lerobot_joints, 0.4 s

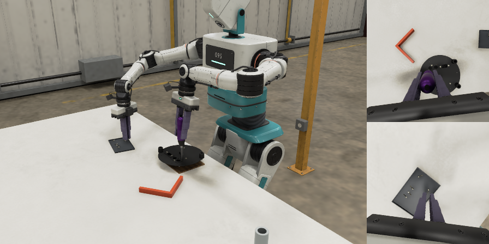R joints 72 47 -88 88 -102 79 111, 496 -271 30, 0 0 -100, -93 -37 0, 11. L joints 93 34 -94 119 -99 87 -92, 408 103 160, 17 1 -98, 5 -100 0, 33. Torso joints 355. Base. Camera 1081 1237 751, -48 -79 -38, -85 52 -2
{"right_j1.pos": 72.0, "right_j2.pos": 46.6, "right_j3.pos": -87.6, "right_j4.pos": 87.9, "right_j5.pos": -102.1, "right_j6.pos": 79.0, "right_j7.pos": 110.7, "right_grip.pos": 9, "left_j1.pos": 92.7, "left_j2.pos": 33.8, "left_j3.pos": -93.7, "left_j4.pos": 119.0, "left_j5.pos": -99.2, "left_j6.pos": 86.9, "left_j7.pos": -91.6, "left_grip.pos": 26, "t1.pos": 354.9, "forward.pos": 0.0, "left.pos": 0.0, "turn_left.pos": 0.0}

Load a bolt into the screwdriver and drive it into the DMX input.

{"right_j1.pos": 72.1, "right_j2.pos": 46.5, "right_j3.pos": -87.6, "right_j4.pos": 87.7, "right_j5.pos": -102.0, "right_j6.pos": 79.1, "right_j7.pos": 110.7, "right_grip.pos": 9, "left_j1.pos": 92.2, "left_j2.pos": 34.0, "left_j3.pos": -94.1, "left_j4.pos": 119.1, "left_j5.pos": -99.8, "left_j6.pos": 86.3, "left_j7.pos": -91.7, "left_grip.pos": 18, "t1.pos": 354.6, "forward.pos": 0.0, "left.pos": 0.0, "turn_left.pos": 0.0}
